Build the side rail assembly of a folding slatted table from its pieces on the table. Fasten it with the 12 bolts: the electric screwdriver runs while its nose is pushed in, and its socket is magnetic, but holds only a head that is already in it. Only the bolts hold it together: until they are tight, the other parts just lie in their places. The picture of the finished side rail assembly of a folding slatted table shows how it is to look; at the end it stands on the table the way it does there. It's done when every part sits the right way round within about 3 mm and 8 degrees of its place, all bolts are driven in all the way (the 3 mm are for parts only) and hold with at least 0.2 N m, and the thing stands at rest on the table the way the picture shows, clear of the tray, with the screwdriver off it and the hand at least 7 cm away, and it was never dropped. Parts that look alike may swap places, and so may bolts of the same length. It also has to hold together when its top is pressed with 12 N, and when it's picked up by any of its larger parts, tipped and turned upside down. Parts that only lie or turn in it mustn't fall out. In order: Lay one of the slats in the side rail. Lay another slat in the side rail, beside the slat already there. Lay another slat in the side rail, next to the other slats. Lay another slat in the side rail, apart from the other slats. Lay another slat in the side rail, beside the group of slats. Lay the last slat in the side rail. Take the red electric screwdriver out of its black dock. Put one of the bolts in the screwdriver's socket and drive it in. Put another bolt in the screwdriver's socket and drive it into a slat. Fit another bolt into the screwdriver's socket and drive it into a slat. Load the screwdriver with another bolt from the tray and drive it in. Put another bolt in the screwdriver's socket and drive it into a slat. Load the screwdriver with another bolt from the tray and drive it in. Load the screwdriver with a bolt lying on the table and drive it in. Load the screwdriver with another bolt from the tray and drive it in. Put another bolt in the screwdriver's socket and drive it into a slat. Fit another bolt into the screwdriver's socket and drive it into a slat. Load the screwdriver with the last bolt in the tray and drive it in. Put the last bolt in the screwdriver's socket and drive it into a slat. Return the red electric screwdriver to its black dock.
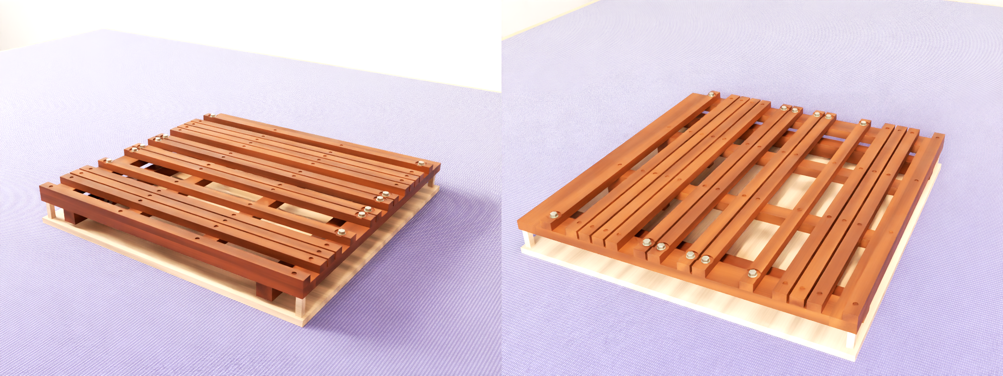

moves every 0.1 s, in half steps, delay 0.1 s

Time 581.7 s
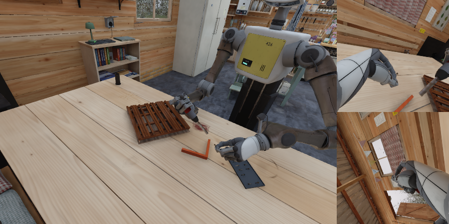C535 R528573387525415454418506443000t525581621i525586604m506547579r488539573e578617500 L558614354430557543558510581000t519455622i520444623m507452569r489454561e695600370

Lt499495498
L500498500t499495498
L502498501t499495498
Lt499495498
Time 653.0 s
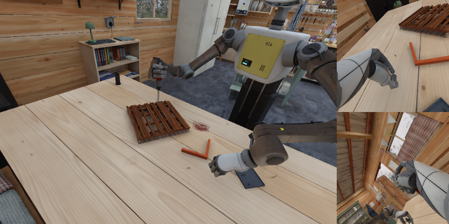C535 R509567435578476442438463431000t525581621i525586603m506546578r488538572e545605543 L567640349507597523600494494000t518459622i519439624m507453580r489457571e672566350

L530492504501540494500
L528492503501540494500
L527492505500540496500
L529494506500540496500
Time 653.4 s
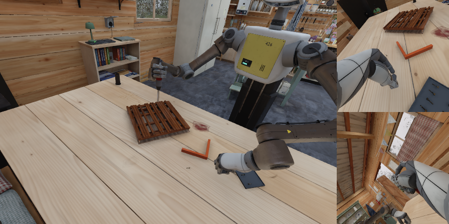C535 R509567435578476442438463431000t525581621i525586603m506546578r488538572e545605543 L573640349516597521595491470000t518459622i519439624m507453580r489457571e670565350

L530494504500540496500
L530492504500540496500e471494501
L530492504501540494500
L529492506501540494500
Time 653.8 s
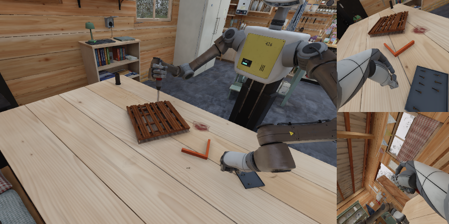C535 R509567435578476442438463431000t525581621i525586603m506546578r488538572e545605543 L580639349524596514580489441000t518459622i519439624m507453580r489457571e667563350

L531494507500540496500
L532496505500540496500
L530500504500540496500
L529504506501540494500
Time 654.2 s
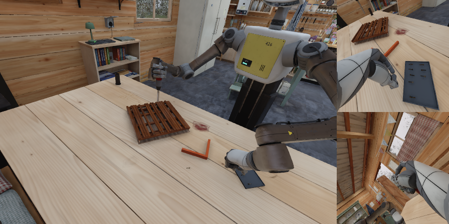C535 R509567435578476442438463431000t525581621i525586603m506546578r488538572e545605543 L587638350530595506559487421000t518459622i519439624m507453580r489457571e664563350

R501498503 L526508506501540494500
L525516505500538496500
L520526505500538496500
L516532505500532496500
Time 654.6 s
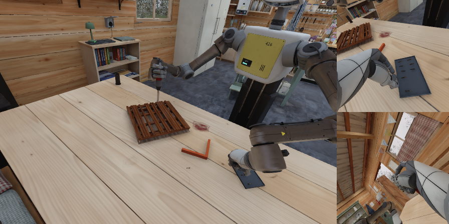C535 R508567435578476442438463431000t525581621i525586603m506546578r488538572e545605543 L592641350533594498534486407000t518459622i519439624m507453580r489457571e660565352

L508528502499518497500e471510510
L503520502498506499500
L502512501498502499500
L502510504
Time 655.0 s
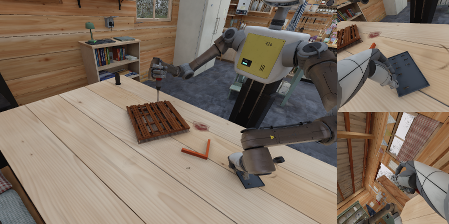C535 R508567435578476442438463431000t525581621i525586603m506546578r488538572e545605543 L594647351534594494523486404000t518459622i519439624m507453580r489457571e657567353

L502506504
hold
L502500501
hold
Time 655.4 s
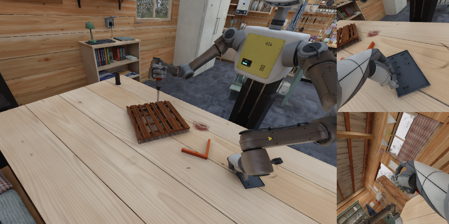C535 R508567435578476442438463431000t525581621i525586603m506546578r488538572e545605543 L594649351534594494522485404000t518459622i519439624m507453580r489457571e656568353

hold
hold
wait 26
L505500503500506500500
L511504504500510500500
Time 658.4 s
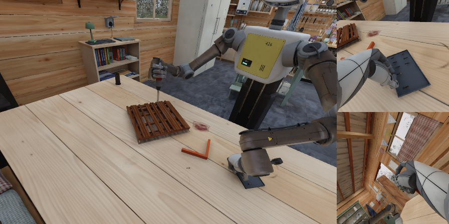C535 R508567435578476442438463431000t525581621i525586603m506546578r488538572e545605543 L594649351534594494522485404000t518459622i519439624m507453580r489457571e656568353

L518506506499512502500
L518508506499514502500
L513508505498510499500
L507508504
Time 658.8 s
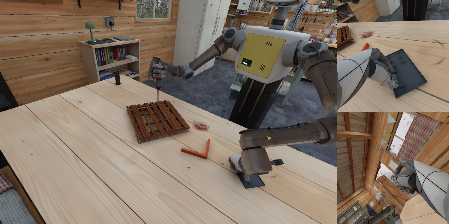C535 R509567435578476442438463431000t525581621i525586603m506546578r488538572e545605543 L597651351533594490512485402000t518459622i519439624m507453580r489457571e658569353

L502506501
L502506501
L502504501
L502504501i500499501
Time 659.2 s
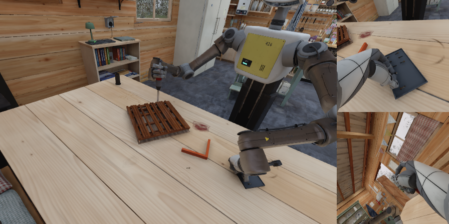C535 R508567435578476442438463431000t525581621i525586603m506546578r488538572e545605543 L597652351533594489512485402000t518459622i519440623m507453580r489457571e657569354

L503504499i500498501
L503504495
L505504491500500500500i499497502
L506504490
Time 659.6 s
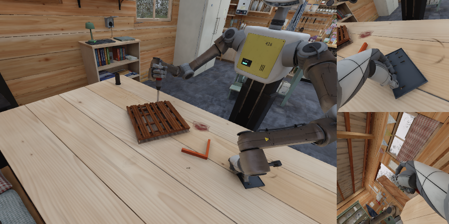C535 R508567435578476442438463431000t525581621i525586603m506546578r488538572e545605543 L597652351533594490512485402000t518459622i520440622m507453580r489457571e657569354

L506504490
L504504489i499497503
L504504489
L504504489i499496503
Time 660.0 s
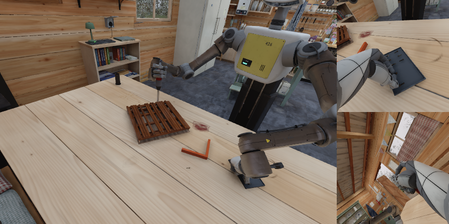C535 R508567435578476442438463431000t525581621i525586603m506546578r488538572e545605543 L597652349533594490512485402000t518459622i519440623m507453580r489457571e656569354

Li498496503
Li499497502
Lt501497500i500503501
Lt500496500i500504501
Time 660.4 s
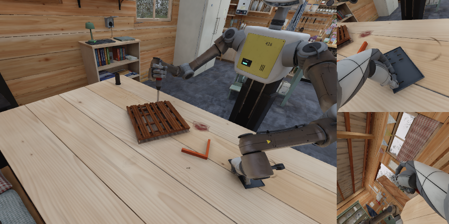C535 R508567435578476442438463431000t525581621i525586603m506546578r488538572e545605543 L597652348533594490512485402000t518459622i519440623m507453580r489457571e656569354

hold
Lt500499500i500500501
Lt500496499i500502499m500500498r500499498
Lt500496498m500500496r500500497
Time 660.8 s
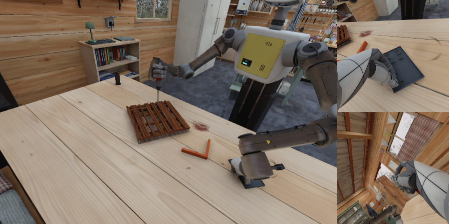C535 R508567435578476442438463431000t525581621i525586603m506546578r488538572e545605543 L597652348533594490512485402000t518457622i520444623m507453580r489457571e656569354

Lt500495499i500503499r500500497
Lm500500497r500500497
L504502500m500500497r500500497
L504500500m500500497r500500497
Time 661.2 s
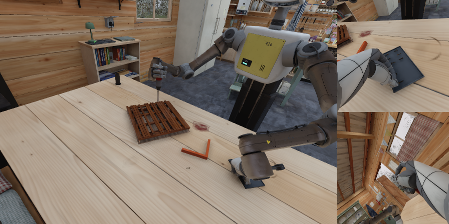C535 R508567435578476442438463431000t525581621i525586603m506546578r488538572e545605543 L597652348533594489512485402000t519456622i520444623m507453575r489456567e656569354

L504496500m500500497r500500497
L504490500t500496498i501503498m500500497r500499498
L503484502t500496498m500499498r500499498
L502480501t500496498i501504498m500499498
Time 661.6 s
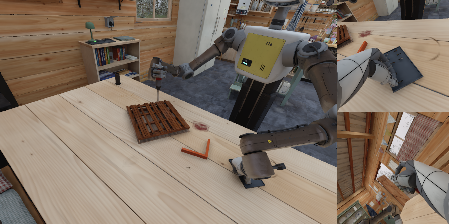C535 R508567435578476442438463431000t525581621i525586603m506546578r488538572e545605543 L598651348533594490512485402000t519455622i520444623m507453572r489456564e657569354

L501478503t500496498m500499498r500499498
L502480501t500496498
L502486501t500496498r500499499
Lt500496498m500500499
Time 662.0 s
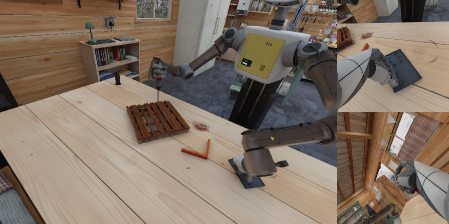C535 R508567435578476442438463431000t525581621i525586603m506546578r488538572e545605543 L598647348533594489512485402000t519456622i520444623m507452569r489455562e658567353

Lt500496498
Lt500496498
Lt500496498
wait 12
L502502501
L502516501
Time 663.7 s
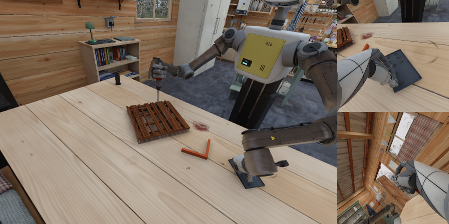C535 R508567435578476442438463431000t525581621i525586603m506546578r488538572e545605543 L597648347533594490512485402000t519456622i520444623m507452569r489454561e658567353

L503524502
L502520504
L501510503
hold
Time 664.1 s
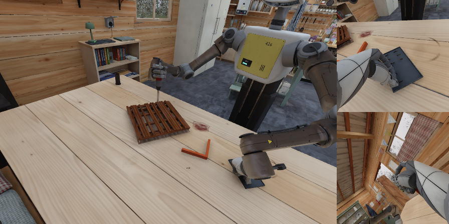C535 R508567435578476442438463431000t525581621i525586603m506546578r488538572e545605543 L597652348533594490512485402000t519456622i520444623m507452569r489454561e657569354

L501500503t500497499i500502499
Lt500499500i500501500
L503498502t500501500i500499500
hold
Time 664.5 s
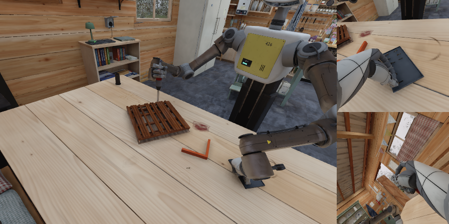C535 R508567435578476442438463431000t525581621i525586603m506546578r488538572e545605543 L597652348533594490512485402000t519456622i520444623m507452569r489454561e657569354

Lt500502500i500498500
Lt499503500i499496500m500501503r500501503
Lm500500506r500501506
Lm500500506r500502507
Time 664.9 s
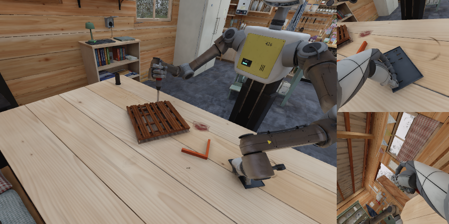C535 R508567435578476442438463431000t525581621i525586603m506546578r488538572e545605543 L598652348533594490512485402000t518459622i519440623m507453572r489455565e657569354

Lt500501500i500498501
Lm500500502
L501498503m500500502
L499498502
L499500502m500500502
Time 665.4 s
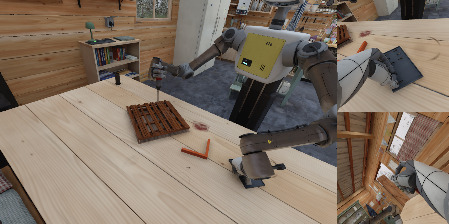C535 R508567435578476442438463431000t525581621i525586603m506546578r488538572e545605543 L597652348533594490512485402000t518460622i520439623m507452576r489457569e657569354

L499502502i499499501m500501501
L501504503
hold
L502504501t500499500m500500503r500500502
Lt501496500i500502501
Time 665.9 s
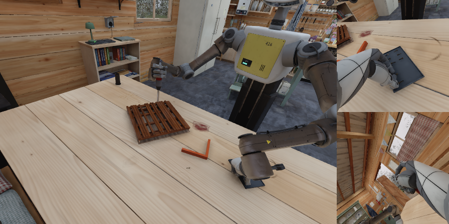C535 R508567435578476442438463431000t525581621i525586603m506546578r488538572e545605543 L597652348533594490512485402000t518460622i519440623m507453577r489457569e656570354

Li500503501
Lt501495500i500503501
Lt500499500i500500501
Lt500495499i500503499m500500498r500500499
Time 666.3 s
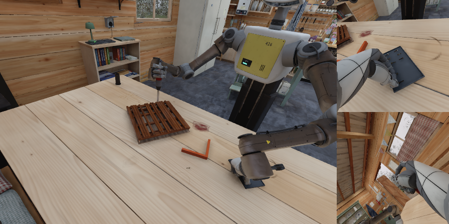C535 R508567435578476442438463431000t525581621i525586603m506546578r488538572e545605543 L597652348533594490512485402000t518457622i520443623m507453580r489457571e656570354

Lt501494498i501504498m500500496r500500497
hold
Lm500500497r500500497
Lm500500497r500500497
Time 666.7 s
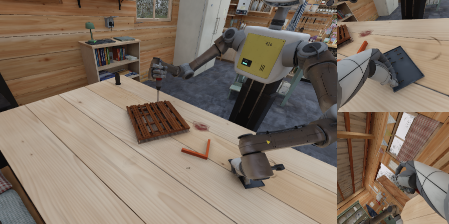C535 R508567435578476442438463431000t525581621i525586603m506546578r488538572e545605543 L597652348533594490512485402000t519456622i520444623m507453576r489457568e656570354

Lt500496499m500500497r500500497
L503500502m500500497r500500497
L503498502m500500497r500499497
L502494504m500499498
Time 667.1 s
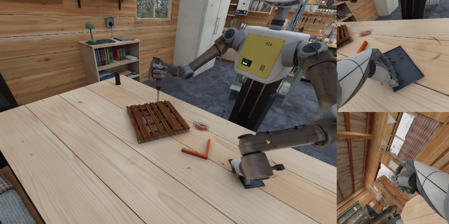C535 R508567435578476442438463431000t525581621i525586603m506546578r488538572e545605543 L597652347533594490512485402000t519455622i520444623m507453572r489456564e656570354

L502488504m500499498r500499499
L502482501t500495498r500499499
L502480501m500499499
L502480501m500500499r500499499
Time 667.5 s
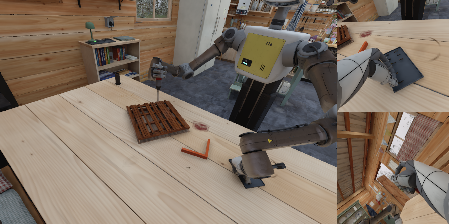C535 R508567435578476442438463431000t525581621i525586603m506546578r488538572e545605543 L597650348533594489512485402000t519455622i520444623m507452570r489455563e657569354

L502482501
L502488501
hold
L499496502
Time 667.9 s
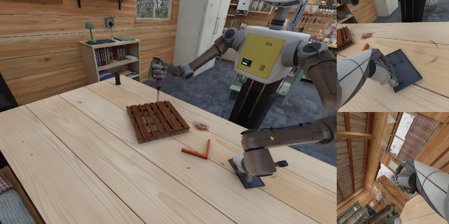C535 R508567435578476442438463431000t525581621i525586603m506546578r488538572e545605543 L597647348533594489512485402000t519455622i520443623m507452569r489454562e658567353

hold
hold
Lr500500499
hold
Lm500499499
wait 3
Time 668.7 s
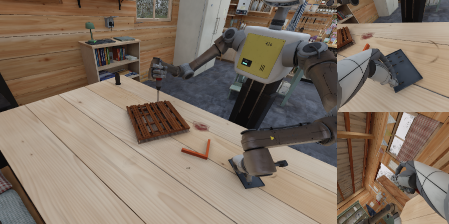C535 R508567435578476442438463431000t525581621i525586603m506546578r488538572e545605543 L597647348533594490512485402000t519455622i520443623m507451568r489454561e657567353

hold
L503498502
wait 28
Li501504498
hold
hold
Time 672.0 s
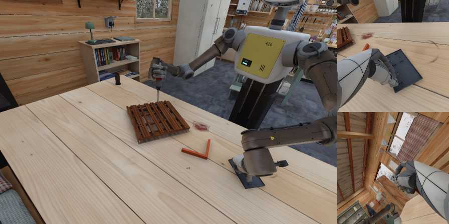C535 R508567435578476442438463431000t525581621i525586603m506546578r488538572e545605543 L597647348533594490512485402000t519455622i520443623m507451568r489454561e658567353

hold
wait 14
L501496503
R504496498 L492488509497496501500
R505496491 L484480516496492500500e487488499
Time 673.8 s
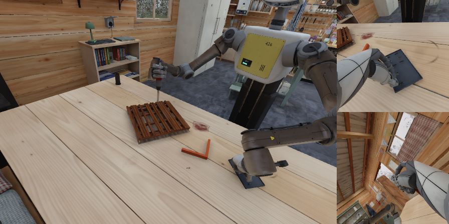C535 R508567435578476442438463431000t525581621i525586603m506546578r488538572e545605543 L597647348533594490512485402000t519455622i520443623m507451568r489454561e658567353

R505496487500500500500 L481474516494486499500
R504496486498500499500 L484472516491478499500
R505496484498502496500 L486470515490470501500t502496499
R506494482496502495500e501502479 L487470513488466500500t502496499
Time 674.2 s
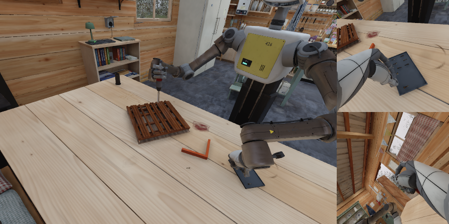C535 R509567432578474442437463431000t525581621i525586603m506546578r488538572e545605540 L593642351536593489525479405000t519455622i520443623m507451568r489454561e659563351

R507496481495502492500 L487470513488464500500t502496498i500505497
R503496479494502490500 L486468515490464501500t502496498
R503496479494502490500 L486468512492464505500t502496498
R506494478494502490500 L486470512494464506500t502496499i501504498
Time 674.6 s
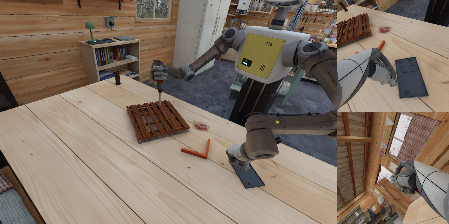C535 R509567427575467443434465434000t525581621i525586603m506546578r488538572e547607535 L589636353538592491548472417000t519455622i520444623m507451568r489454561e664560349

R507494476494502490500 L488472512495462504500t502496499
R507496476493502489500 L490472513495462504500t502496499
R504496477493504489500 L489472510496462507500t502496498e522484494
R506496478496504488500 L488472512499464509500t502496498
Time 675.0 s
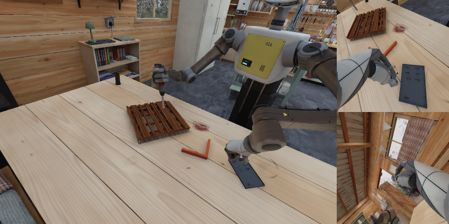C535 R510566422571458443430468436000t525581621i525586603m506546578r488538572e550609529 L586630355537593497570470435000t519455622i520443623m507451568r489454561e670557348

R508494479496502488500 L488472512500464507500t502496498
R508494479494502487500 L490474513502464508500t502496498
R507494476494502487500 L489474510504462509500t502496498
R506494478496502488500 L489476510504462509500t502496498
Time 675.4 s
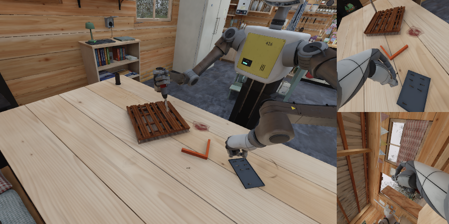C535 R511565417566449444426472439000t525581621i525586603m506546578r488538572e554611524 L583625357531595507586475456000t519455622i520443623m507451568r489454561e676554347

R508494479496502488500e508504475 L488476509504464509500t502496498
R508494479496502488500 L488476512506464510500t502496498
R509496477496502488500 L488476512507464511500t502496498
R509494477496502488500 L486476512509466512500t502496499
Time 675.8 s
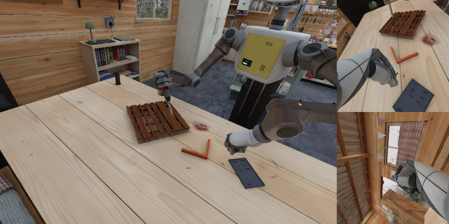C535 R512564411560442445423477440000t525581621i525586603m506546578r488538572e557612519 L580620359521596518597482481000t519455622i520443623m507451568r489454561e682553347

R509496477496500488500 L487478511509466512500t502496499e521498501
R510496480496500488500 L485478510511466513500t502496498
R510494480494502487500 L484480511512466514500t502496498i501505497
R510494480495502485500 L484484511512466514500t502496498
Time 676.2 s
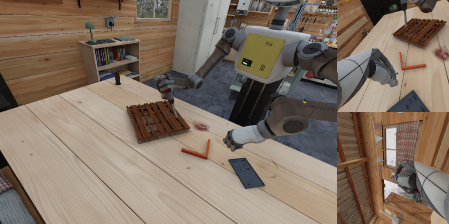C535 R513564407555436447421482441000t525581621i525586603m506546578r488538572e560613515 L577616361509596527600491502000t519455622i520443623m507451568r489454561e686553347

R511494478497502486500 L485486510511468513500t502496499
R512496479497502486500 L484488511512470514500t502496499
R512496479496500488500 L482490510512472514500t502496499
R512496479496500488500 L484492507513474513500t502496499
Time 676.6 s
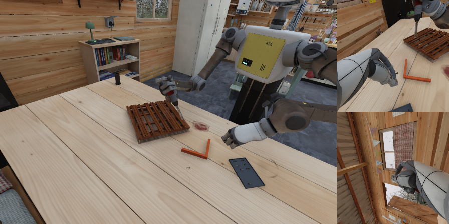C535 R515563402547429448419488443000t525581621i525586603m506546578r488538572e565614510 L573613363492593535597499525000t519455622i520443623m507451568r489454561e690556348

R513496478497500486500e514502476 L484494507513474513500t502496498
R515496479497500486500 L484496507512476514500t502496498
R517498482497500486500 L484498504512478514500t502496498
R516500484497502486500 L485498502511478513500t502496499
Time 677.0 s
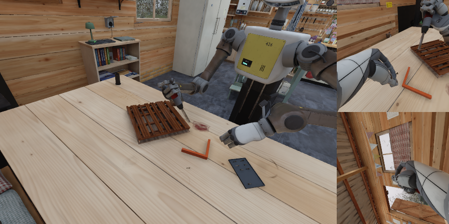C535 R517563397540423451418494443000t525581621i525586603m506546578r488538572e569615505 L568612364476588541590505543000t519455622i520443623m507451568r489454561e693564351

R519502484497500486500 L485502502512478512500t502496499
R519504484497500486500e517500482 L486504501513478513500t502496499
R520506486497500486500 L486506496512480514500t502496498
R518506490497500489500e516500489 L487508495512482514500t502496498
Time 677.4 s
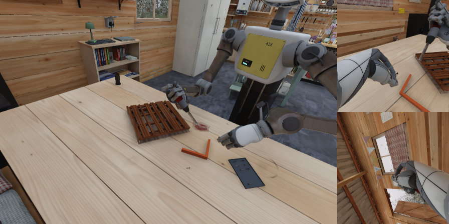C535 R521564392532418452418501443000t525581621i525586603m506546578r488538572e574616502 L564612364461581544582508557000t519455622i520443623m507451568r489454561e694575355

R520508491499500490500 L490508494512482514500t502496498
R521510492498500492500e512502491 L492508493511482513500t502496499
R520510493 L493508491511482513500t502496499
R517510494499500497500 L493506489512484514500t502496499
